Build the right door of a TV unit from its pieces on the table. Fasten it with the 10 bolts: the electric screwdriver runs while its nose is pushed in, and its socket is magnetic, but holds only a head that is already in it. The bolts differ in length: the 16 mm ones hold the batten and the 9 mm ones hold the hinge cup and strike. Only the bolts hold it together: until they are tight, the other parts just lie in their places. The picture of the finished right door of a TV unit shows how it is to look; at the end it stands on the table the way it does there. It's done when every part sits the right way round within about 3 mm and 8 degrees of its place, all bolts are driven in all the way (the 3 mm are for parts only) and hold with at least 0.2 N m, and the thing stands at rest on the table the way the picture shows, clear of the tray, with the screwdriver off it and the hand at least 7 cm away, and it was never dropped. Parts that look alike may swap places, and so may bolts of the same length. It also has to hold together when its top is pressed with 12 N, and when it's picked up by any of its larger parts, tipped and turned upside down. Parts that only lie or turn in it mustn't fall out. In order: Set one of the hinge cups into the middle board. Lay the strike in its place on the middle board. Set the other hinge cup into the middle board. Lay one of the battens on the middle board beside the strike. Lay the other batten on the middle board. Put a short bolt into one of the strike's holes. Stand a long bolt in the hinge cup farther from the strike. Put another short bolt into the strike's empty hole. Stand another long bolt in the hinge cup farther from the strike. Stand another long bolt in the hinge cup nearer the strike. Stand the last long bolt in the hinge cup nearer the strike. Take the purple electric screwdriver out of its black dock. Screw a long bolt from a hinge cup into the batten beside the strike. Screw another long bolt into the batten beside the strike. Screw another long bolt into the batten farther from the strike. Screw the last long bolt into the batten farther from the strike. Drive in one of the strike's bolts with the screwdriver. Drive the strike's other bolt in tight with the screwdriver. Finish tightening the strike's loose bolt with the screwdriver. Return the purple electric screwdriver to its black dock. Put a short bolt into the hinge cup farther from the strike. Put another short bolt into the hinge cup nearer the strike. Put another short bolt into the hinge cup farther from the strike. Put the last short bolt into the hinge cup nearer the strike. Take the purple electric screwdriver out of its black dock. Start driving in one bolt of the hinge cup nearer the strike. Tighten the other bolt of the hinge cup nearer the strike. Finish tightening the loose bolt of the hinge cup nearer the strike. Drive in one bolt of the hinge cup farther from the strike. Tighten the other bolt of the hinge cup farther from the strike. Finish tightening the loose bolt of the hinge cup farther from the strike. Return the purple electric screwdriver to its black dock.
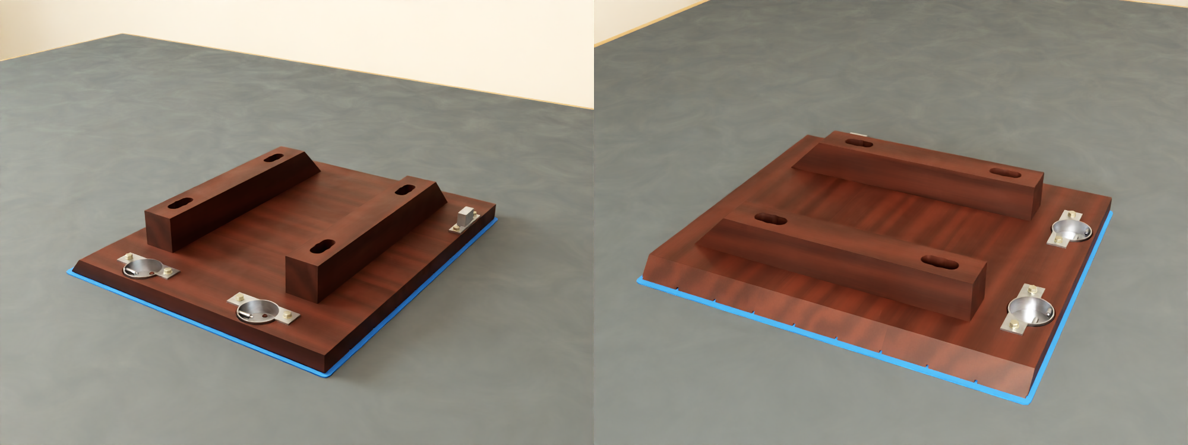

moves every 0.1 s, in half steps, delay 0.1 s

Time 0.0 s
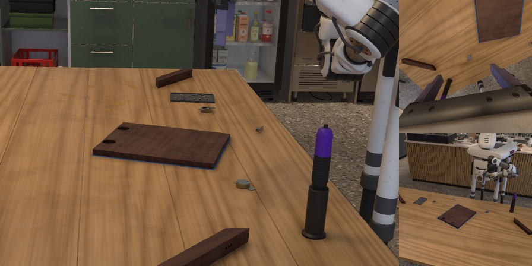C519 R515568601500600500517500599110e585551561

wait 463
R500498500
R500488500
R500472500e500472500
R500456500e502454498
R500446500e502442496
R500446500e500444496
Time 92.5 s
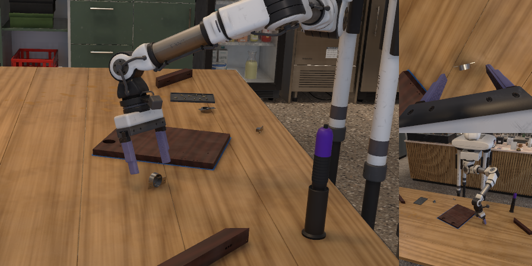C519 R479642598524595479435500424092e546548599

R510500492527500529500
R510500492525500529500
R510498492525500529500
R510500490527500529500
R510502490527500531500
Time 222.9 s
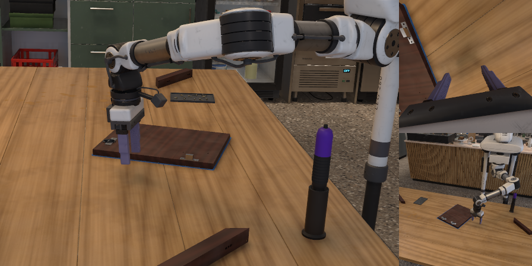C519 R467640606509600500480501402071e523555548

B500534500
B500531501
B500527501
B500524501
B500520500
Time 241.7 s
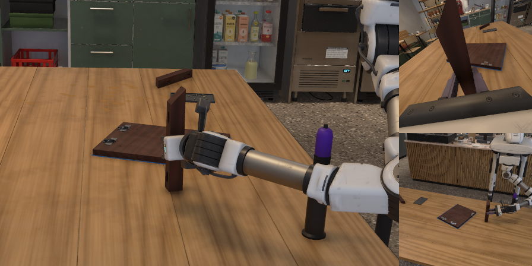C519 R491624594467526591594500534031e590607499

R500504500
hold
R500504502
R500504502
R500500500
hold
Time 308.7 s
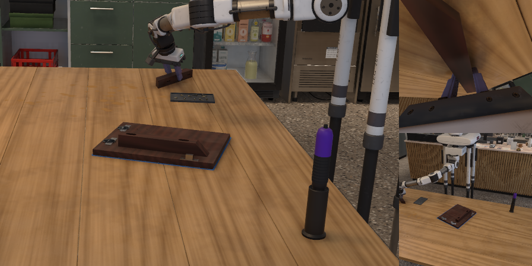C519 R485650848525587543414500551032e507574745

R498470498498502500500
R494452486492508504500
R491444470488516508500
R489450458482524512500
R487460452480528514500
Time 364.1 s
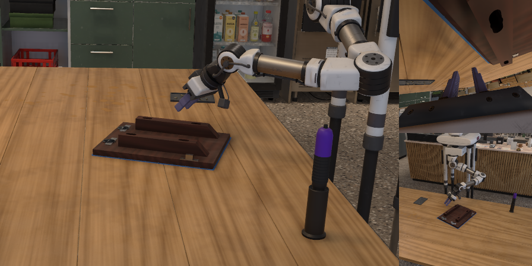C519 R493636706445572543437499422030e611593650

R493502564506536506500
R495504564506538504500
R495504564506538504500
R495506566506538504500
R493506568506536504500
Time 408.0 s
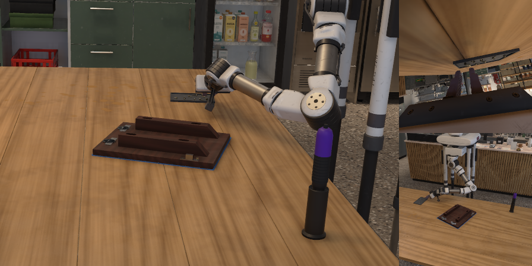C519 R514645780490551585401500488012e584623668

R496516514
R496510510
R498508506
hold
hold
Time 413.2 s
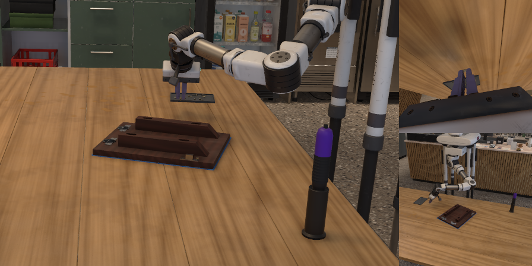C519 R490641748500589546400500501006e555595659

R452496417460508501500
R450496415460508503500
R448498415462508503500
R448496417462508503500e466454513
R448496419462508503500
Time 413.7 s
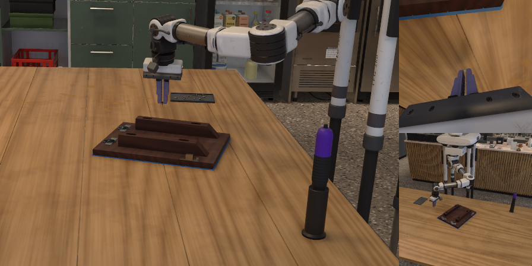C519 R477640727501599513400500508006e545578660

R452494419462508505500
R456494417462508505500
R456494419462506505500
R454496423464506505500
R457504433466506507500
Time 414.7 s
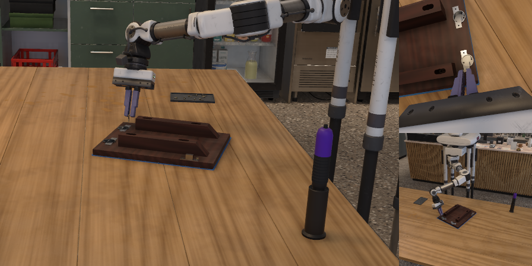C519 R457642693493592462402500518006e533565667

hold
hold
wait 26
R498502500500500498500
hold
R496504500500500496500
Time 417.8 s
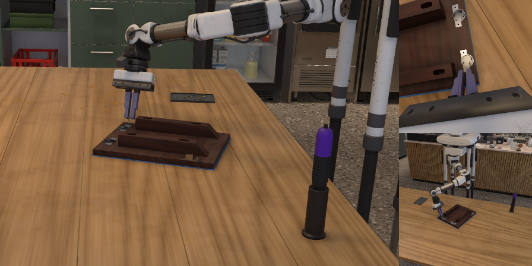C519 R457643693493592462402500518006e533565667

R496504500500500496500
R496504502
hold
R500504500
hold
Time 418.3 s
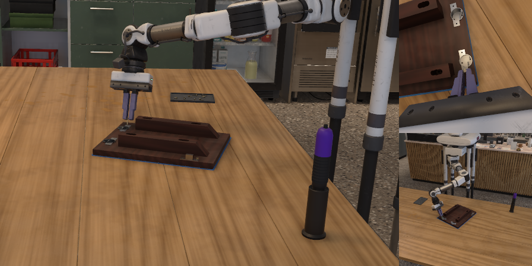C519 R456643694495592461402502518006e532566669

R500504498
hold
R500502498
R502502498
R500502500
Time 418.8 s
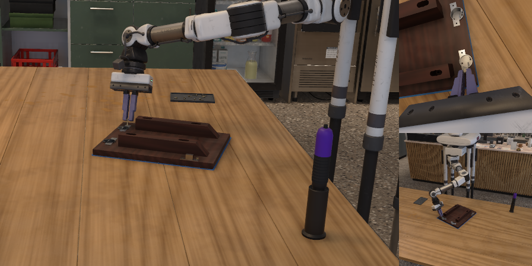C519 R456644693495592461402502518006e532566669

hold
hold
hold
R500502498
R500502500
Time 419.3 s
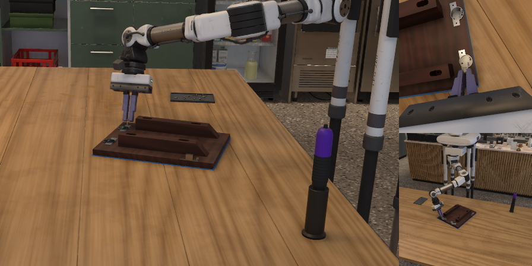C519 R456644693495592461402502518006e532566669

R502504500
hold
hold
R500504500
R500506500
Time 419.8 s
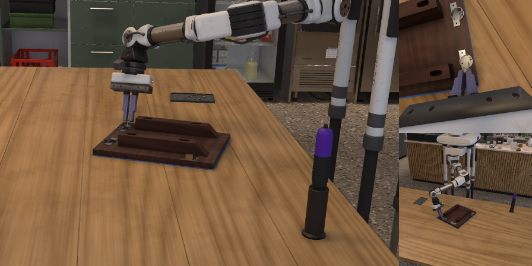C519 R456644693495592461402502518006e532566669

hold
R500508500
R500510500
R500502500
hold
hold
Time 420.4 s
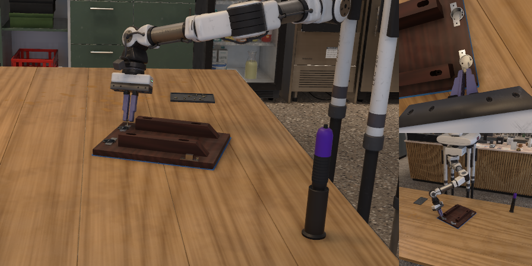C519 R456644693495592461402502518006e532566669

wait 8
R500500500
hold
R500498498
hold
hold
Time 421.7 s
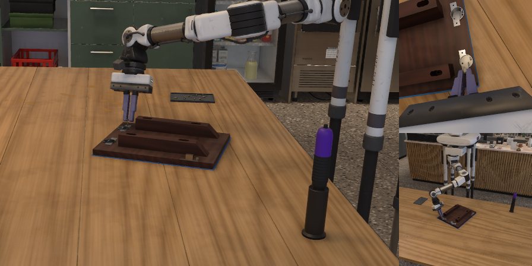C519 R456644693495592462402502518006e532566669

R502500500
R502502502
R500502502
R498502500
hold
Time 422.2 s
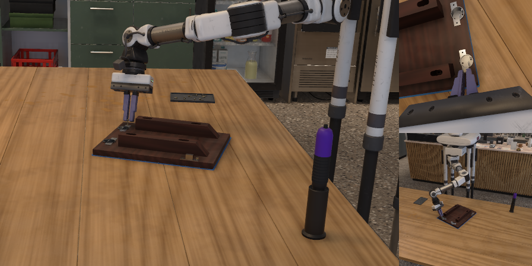C519 R456644693495592461402502518006e532566669

hold
R500502498
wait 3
R500504498
hold
R500506498
R500508498
hold
R500500500
hold
hold
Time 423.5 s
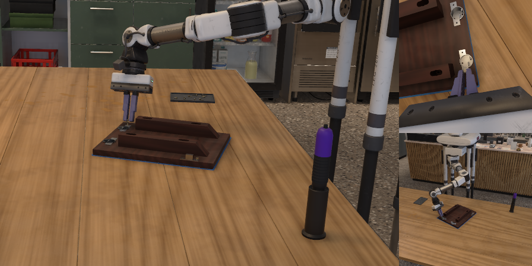C519 R456644693495592461402502518006e532566669

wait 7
R500502498
R500504498
R500506498
hold
R500506498
hold
R500502498
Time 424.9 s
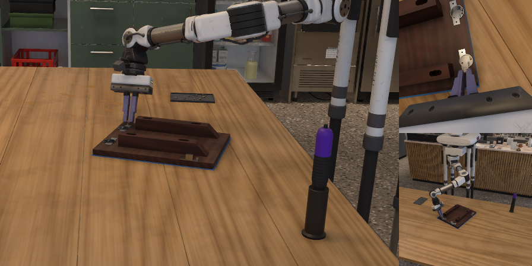C519 R456645693495592462402503519006e532566669

R500504498
R500506498
R500506498
R500506498
hold
R500506498
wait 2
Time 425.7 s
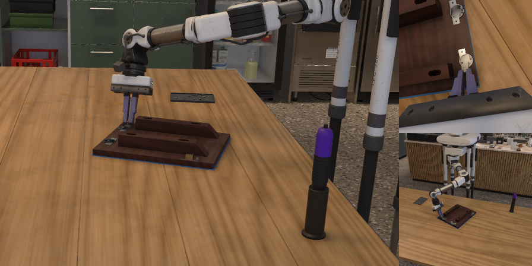C519 R456646693495592461402502518006e532567669

R500506500
hold
hold
R500506498
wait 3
R498506500
R500506500
R502506500
hold
R504506498
hold
R502506496
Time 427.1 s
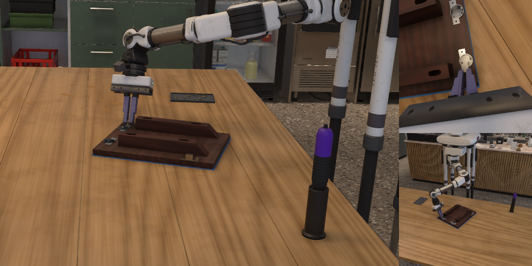C519 R456646693494592461402502519006e532567669

R502506494
hold
hold
R498506494
hold
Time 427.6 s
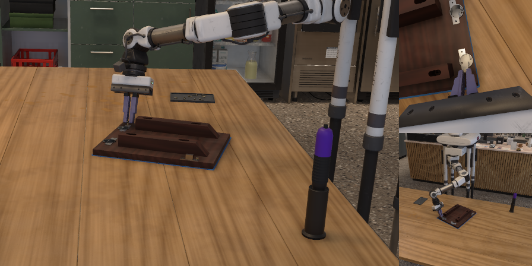C519 R456646693494592462402502519006e532567669

hold
R496506494
R496506496
R496506498
R498506500
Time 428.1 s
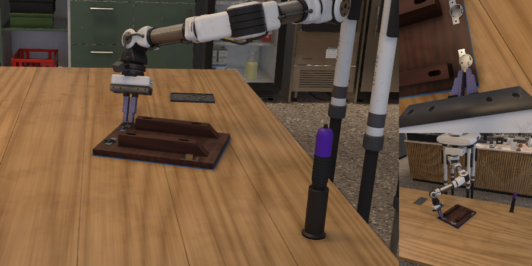C519 R456646693495592462402503518006e532567669

R500506500500500500500
R502506502500498500500
hold
R502504502
R502506504
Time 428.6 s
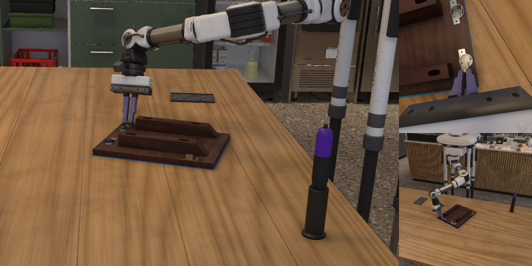C519 R456646693495592461402502517006e531567669

hold
R504506504
R506506504
R506506506
R508506506
R508506506
hold
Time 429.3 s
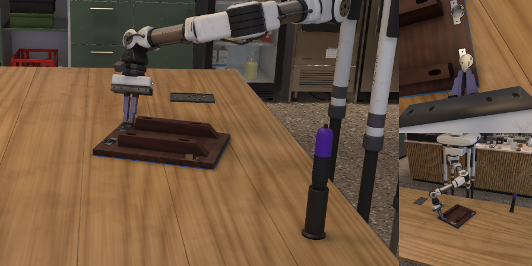C519 R456646693495592461402502517006e532567669

R506506504
R502504502502500498500
R500502500502502498500
R498500500
R498500500500502500500
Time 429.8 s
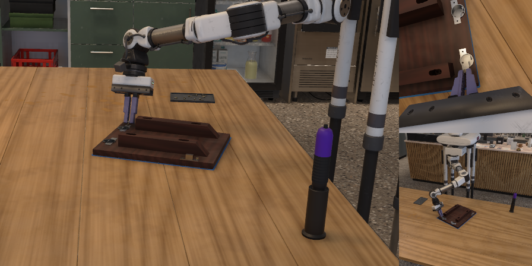C519 R457646693495592461402502518006e532567669

R498502500500502500500
R498504500
hold
hold
R498506498
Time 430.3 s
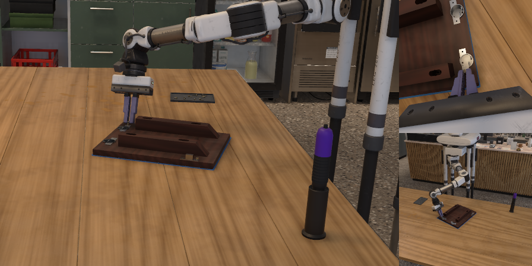C519 R457646693495592461402503519006e532566669

R500506498
hold
R500506494
R500506492500498500500
hold
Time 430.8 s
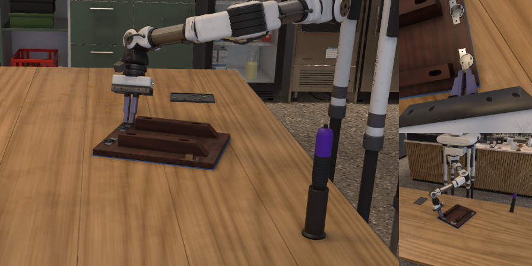C519 R457646693495592462402502519006e532566669

R500506490
R500506486
R498506484
R498506486
R498506492498500500500
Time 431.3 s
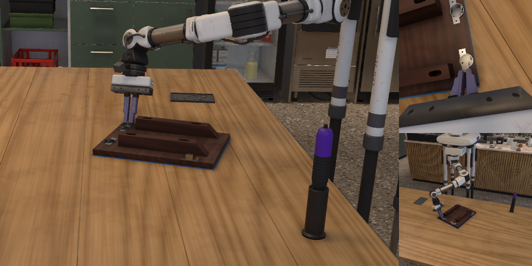C519 R456646693495593463402502519006e532567669

R500504496
R502500500
R502498502
R502500502
R502504504
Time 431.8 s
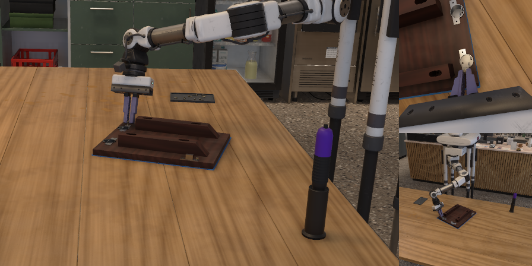C519 R457646693495592462402502519006e532566668

R502506502
R502508502
hold
R502506502
R500506502502502498500
hold
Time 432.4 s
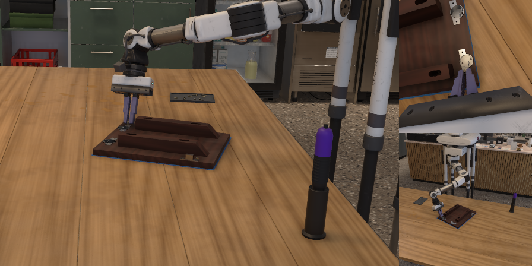C519 R456646693494592461402502519006e532566669

R500506502
R498506502
R496506502
hold
R494506504
R494506504
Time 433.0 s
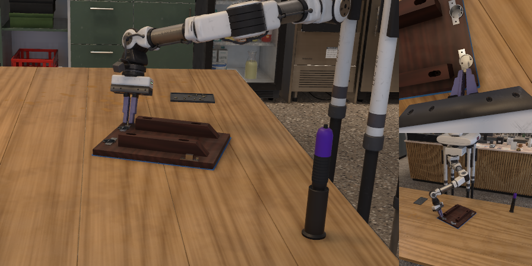C519 R456646693495592461402503519006e531566669

R494506504
R494504506
R492506508
hold
R494504508
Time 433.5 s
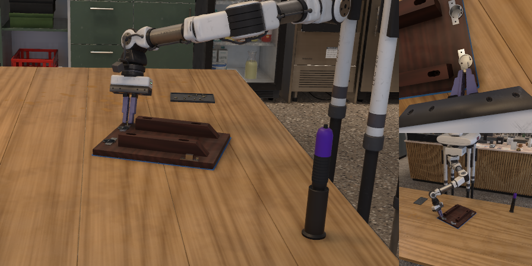C519 R456646693496592461402504519006e531567670

R498502508504500502500
R500498506504498502500
R498498506
R498500506502498500500
R498504504
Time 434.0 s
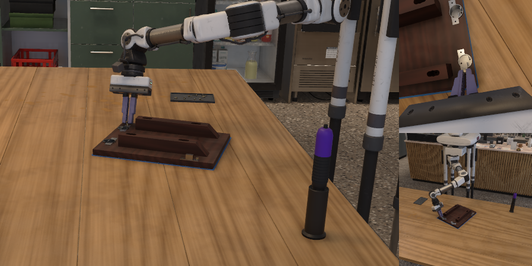C519 R456646693496592461402503518006e531567670

R500506504
R500508504
R500508502
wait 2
R500508500502498500500
R500506500
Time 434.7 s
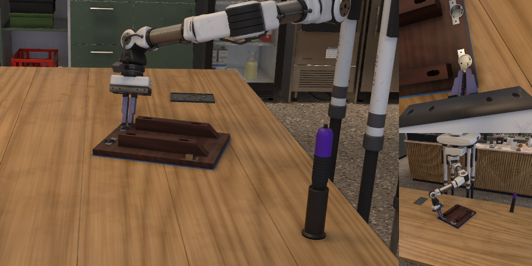C519 R456646693496592461401503517006e531567670

R502506502502500500500
R500506504
hold
R502506506
R504506506
R504506508
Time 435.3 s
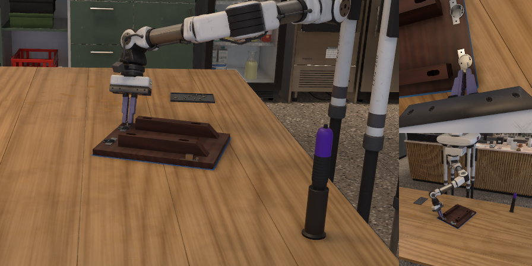C519 R456646693496592461401502516006e531567670

R506506510
R508506512
R508506512
hold
R504502508504502498500
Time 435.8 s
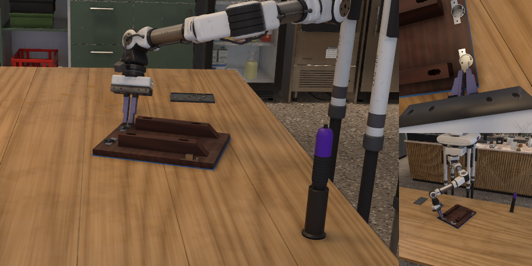C519 R456646693495592460401502516006e531566669

R502500506
R500502504504502498500
R498504502502502498500
R498504502
R498504502502502500500
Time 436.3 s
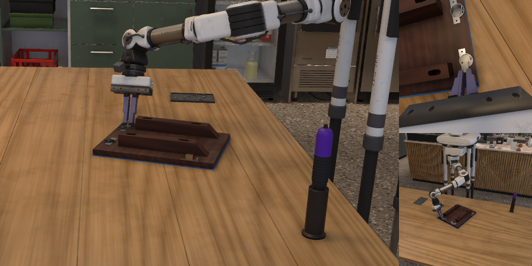C519 R456646693495592461402503518006e531566669

R498506500
hold
R500504500
R500506500
hold
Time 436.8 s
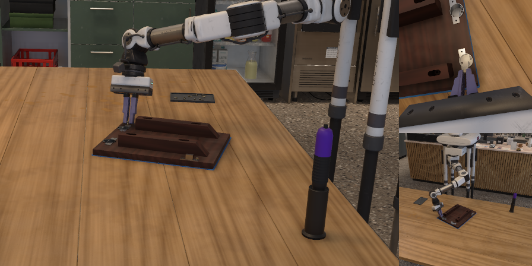C519 R456646693495592462402503518006e532566669

R502506500500498500500
R504506498
hold
R506506496
R508506496
